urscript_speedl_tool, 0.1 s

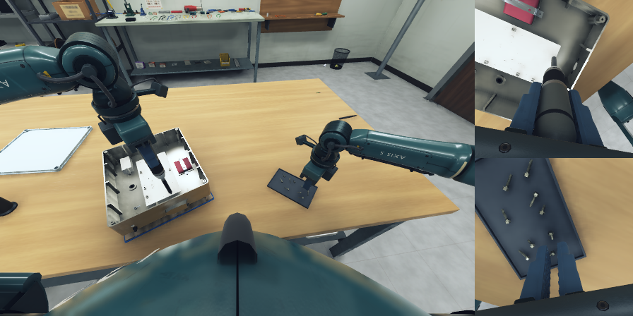R 235 480 314, 0 100 0, 71 0 70, 10. L -207 299 270, 1 100 0, 64 0 -76, 29. Base. Head 0 48. Camera 515, 0 74 67, 100 0 0

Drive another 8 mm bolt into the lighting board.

speedl(in_tool([0.002, 0.002, 0.049, 0.00, 0.00, 0.00]), a=5) # right
rq_move(232) # right
speedl(in_tool([-0.001, -0.004, 0.013, 0.00, 0.00, 0.00]), a=5) # left
rq_move(219) # left
set_base([0.000, 0.000, 0.00])
set_head([0.00, 0.00])
